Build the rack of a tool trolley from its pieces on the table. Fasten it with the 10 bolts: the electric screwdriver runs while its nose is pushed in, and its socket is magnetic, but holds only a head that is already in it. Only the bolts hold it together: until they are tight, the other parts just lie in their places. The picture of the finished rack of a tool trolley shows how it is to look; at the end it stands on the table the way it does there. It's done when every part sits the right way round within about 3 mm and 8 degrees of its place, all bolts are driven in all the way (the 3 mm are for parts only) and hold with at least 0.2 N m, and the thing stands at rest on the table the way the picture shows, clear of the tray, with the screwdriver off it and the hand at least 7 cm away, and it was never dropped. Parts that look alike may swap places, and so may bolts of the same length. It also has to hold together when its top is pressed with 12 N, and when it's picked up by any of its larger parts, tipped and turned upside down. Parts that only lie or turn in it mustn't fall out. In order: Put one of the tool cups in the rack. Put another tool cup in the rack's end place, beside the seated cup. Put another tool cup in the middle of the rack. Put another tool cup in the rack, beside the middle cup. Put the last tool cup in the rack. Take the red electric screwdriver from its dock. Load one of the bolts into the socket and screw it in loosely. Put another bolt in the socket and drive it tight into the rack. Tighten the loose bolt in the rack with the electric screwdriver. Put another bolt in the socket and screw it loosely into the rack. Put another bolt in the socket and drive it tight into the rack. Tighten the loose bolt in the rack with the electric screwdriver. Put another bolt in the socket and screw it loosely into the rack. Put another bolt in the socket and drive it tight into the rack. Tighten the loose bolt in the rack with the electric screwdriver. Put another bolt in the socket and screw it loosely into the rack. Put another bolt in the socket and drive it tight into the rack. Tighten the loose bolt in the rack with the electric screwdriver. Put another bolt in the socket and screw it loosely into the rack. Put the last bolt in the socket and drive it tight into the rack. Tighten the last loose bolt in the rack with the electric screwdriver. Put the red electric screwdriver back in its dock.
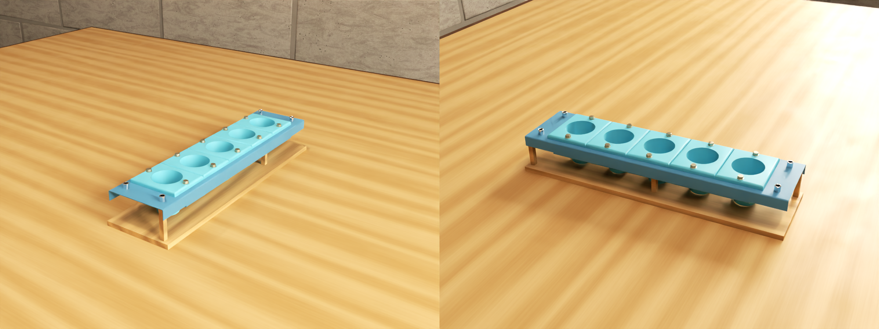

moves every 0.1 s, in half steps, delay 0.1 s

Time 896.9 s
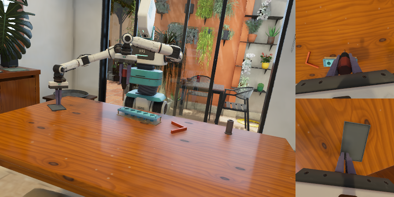C514 R337626650499600502420501440006e367543718 L466559585502600499406502533034e537506603

R502486491
R504488486
R505498488
R504508491
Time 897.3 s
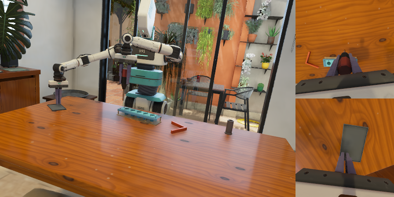C514 R338624648499600502420501440006e367543717 L466559585502600499406502533034e537506603

R503510495
R501508498
R500504500
R500502500500500500514
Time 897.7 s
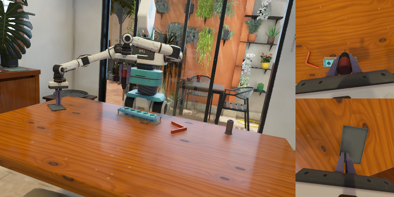C514 R338626647500600503420501440006e367544716 L466559585502600499406502533034e537506603

R498502501500500500506
hold
R500500500
R502500501500500500496
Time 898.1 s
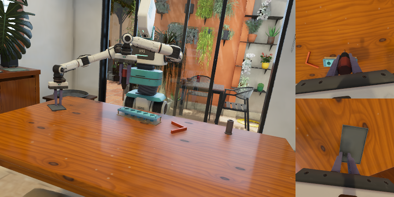C514 R338626647499600503420501440020e367544716 L466559585502600499406502533034e537506603

hold
hold
hold
hold
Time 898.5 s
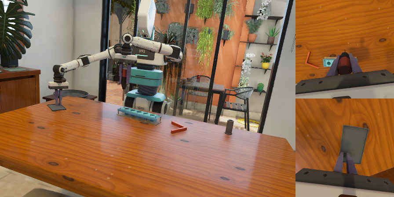C514 R338626647499600503420501440016e367544716 L466559585502600499406502533034e537506603

R500500500500500500496
hold
hold
hold
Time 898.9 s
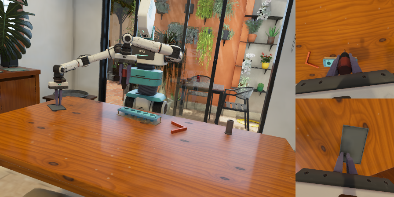C514 R338626647499600503420501440012e367544716 L466559585502600499406502533034e537506603

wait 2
R498500501500496500500
R498498501500490500500
R494498502500476500500
R489498505500460500500
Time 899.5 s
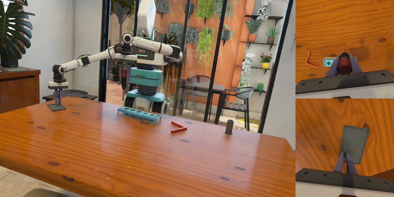C514 R338626647499600503424501435012e367544716 L466559585502600499406502533034e537506603

R489500505500460500500
R493502504500474500500
R497504503500488500500
R499504502500496500488
